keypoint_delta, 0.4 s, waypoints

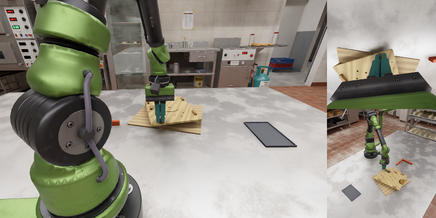R -15 264 483, 0 100 -5, -100 0 -8, 6. Camera 314, -1 43 90, 100 1 0

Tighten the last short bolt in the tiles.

R500500500502500497493500504
